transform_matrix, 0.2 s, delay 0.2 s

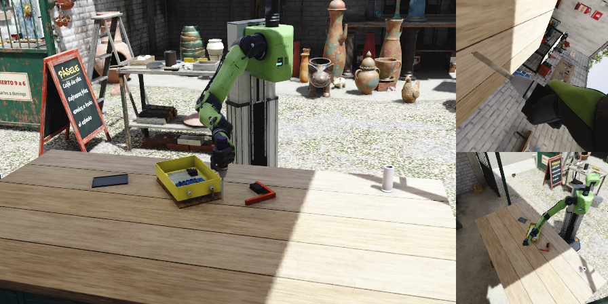R 598 -681 1009, 34 -93 -13, 93 35 -12, 0, tips 36 63 103, 20 35 71, 6 34 70, -9 30 66. Base. Camera 1792 -1377 1590, -78 50 -37, 55 84 -3
matrix: -0.158 0.928 0.338 0.598 0.079 0.353 -0.932 -0.681 -0.984 -0.121 -0.129 1.009; gripper: 0.000; thumb: 0.036 0.063 0.103; index: 0.020 0.035 0.071; middle: 0.006 0.034 0.070; ring: -0.009 0.030 0.066
base: 0.000 0.000 0.000

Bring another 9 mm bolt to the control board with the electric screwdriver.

matrix: -0.152 0.902 0.404 0.647 0.065 0.418 -0.906 -0.629 -0.986 -0.111 -0.123 1.007; thumb: 0.035 0.065 0.102; index: 0.021 0.046 0.056; middle: 0.006 0.043 0.058; ring: -0.009 0.041 0.053
base: 0.000 0.000 -0.063
